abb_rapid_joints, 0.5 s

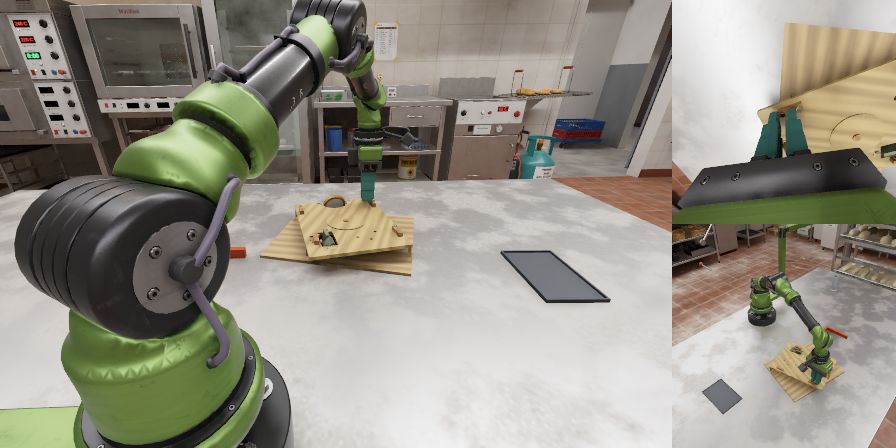R joints 29 58 16 54 -38 82 -129, 532 -217 58, 0 -1 -100, -100 1 0, 12. Camera -174 -122 314, 90 -2 -43, -3 -100 -1
MoveAbsJ [29.3,57.7,15.8,54.4,-38.1,82.1,-128.7], vmax, fine, tool0;
g_MoveTo 11.5;

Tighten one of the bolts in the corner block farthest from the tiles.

MoveAbsJ [31.7,57.4,20.0,55.8,-41.6,81.8,-154.5], vmax, fine, tool0;
